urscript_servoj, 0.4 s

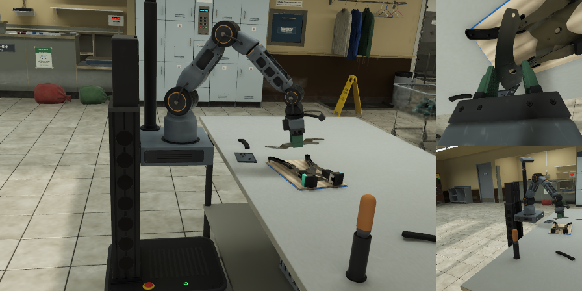R joints 25 26 108 11 38 -22, 489 -179 108, 18 4 -98, -18 -98 -7, 45. Torso joints 430. Base. Camera -130 -1702 567, 19 94 -29, 98 -18 5
servoj([0.4395, 0.4550, 1.8791, 0.1844, 0.6696, -0.3824])
rq_move(134)
set_torso([0.430])
set_base([0.000, 0.000, 0.0000])

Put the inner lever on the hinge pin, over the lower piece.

servoj([0.5836, 0.6137, 1.6500, 0.1863, 0.7383, -0.1295])
rq_move(160)
set_base([0.000, 0.000, -0.0004])
